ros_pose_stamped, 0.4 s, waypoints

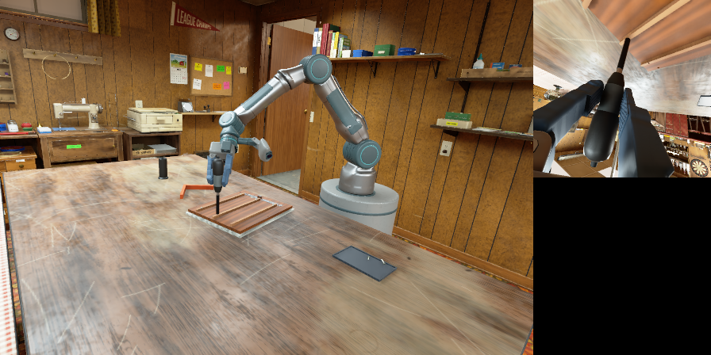R 662 -117 910, 50 55 -67, -73 68 1, 30. Base. Camera 1193 682 1213, -64 -71 -28, -75 66 7
pose: {position: {x: 0.6622, y: -0.1173, z: 0.9098}, orientation: {x: -0.363, y: 0.840, z: 0.165, w: 0.369}}
gripper: {position: 0.0301}
base: {forward: 0.0000, left: 0.0000, turn_left: 0.000}

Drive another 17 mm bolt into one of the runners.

pose: {position: {x: 0.6622, y: -0.1171, z: 0.9060}, orientation: {x: -0.363, y: 0.840, z: 0.165, w: 0.368}}
gripper: {position: 0.0214}
